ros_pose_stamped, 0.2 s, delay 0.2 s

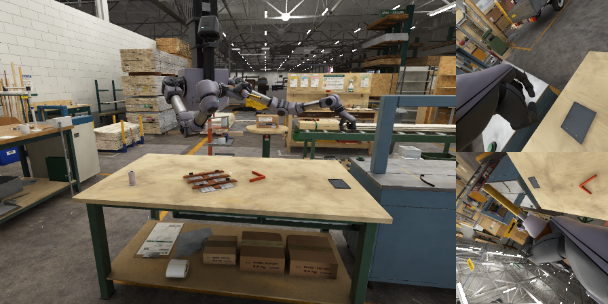R 539 27 1393, -4 80 60, -19 58 -79, 0, tips 35 62 104, 21 37 68, 5 36 68, -11 31 64, -25 29 62. L 514 756 1094, 0 0 -100, -85 -53 0, 1, tips 15 -35 108, 22 -58 110, 5 -43 74, -11 -40 66, -27 -37 59. Base. Camera 1586 -586 1384, -87 42 -26, 43 90 0
right_pose: {position: {x: 0.5395, y: 0.0270, z: 1.3929}, orientation: {x: -0.449, y: 0.026, z: 0.096, w: 0.888}}
right_gripper: {position: 0.0000}
right_thumb: {thumb_x: 0.0347, thumb_y: 0.0625, thumb_z: 0.1037}
right_index: {index_x: 0.0211, index_y: 0.0371, index_z: 0.0684}
right_middle: {middle_x: 0.0050, middle_y: 0.0357, middle_z: 0.0685}
right_ring: {ring_x: -0.0106, ring_y: 0.0315, ring_z: 0.0644}
right_little: {little_x: -0.0252, little_y: 0.0292, little_z: 0.0618}
left_pose: {position: {x: 0.5140, y: 0.7564, z: 1.0939}, orientation: {x: 0.875, y: -0.484, z: -0.003, w: 0.000}}
left_gripper: {position: 0.0011}
left_thumb: {thumb_x: 0.0153, thumb_y: -0.0348, thumb_z: 0.1084}
left_index: {index_x: 0.0219, index_y: -0.0585, index_z: 0.1098}
left_middle: {middle_x: 0.0050, middle_y: -0.0435, middle_z: 0.0741}
left_ring: {ring_x: -0.0113, ring_y: -0.0402, ring_z: 0.0658}
left_little: {little_x: -0.0270, little_y: -0.0374, little_z: 0.0594}
base: {forward: 0.0000, left: 0.0000, turn_left: 0.000}

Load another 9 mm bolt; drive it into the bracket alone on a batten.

right_pose: {position: {x: 0.5378, y: 0.0280, z: 1.3928}, orientation: {x: -0.451, y: 0.027, z: 0.096, w: 0.887}}
right_thumb: {thumb_x: 0.0339, thumb_y: 0.0651, thumb_z: 0.1023}
right_index: {index_x: 0.0201, index_y: 0.0466, index_z: 0.0565}
right_middle: {middle_x: 0.0070, middle_y: 0.0456, middle_z: 0.0581}
right_ring: {ring_x: -0.0096, ring_y: 0.0425, ring_z: 0.0524}
right_little: {little_x: -0.0252, little_y: 0.0402, little_z: 0.0459}
left_pose: {position: {x: 0.5119, y: 0.7574, z: 1.0935}, orientation: {x: 0.875, y: -0.484, z: -0.002, w: -0.001}}
left_thumb: {thumb_x: 0.0159, thumb_y: -0.0346, thumb_z: 0.1087}
left_index: {index_x: 0.0221, index_y: -0.0586, index_z: 0.1100}
left_middle: {middle_x: 0.0050, middle_y: -0.0435, middle_z: 0.0742}
left_ring: {ring_x: -0.0115, ring_y: -0.0402, ring_z: 0.0659}
left_little: {little_x: -0.0274, little_y: -0.0379, little_z: 0.0599}
base: {forward: 0.0050, left: 0.0005, turn_left: -0.013}
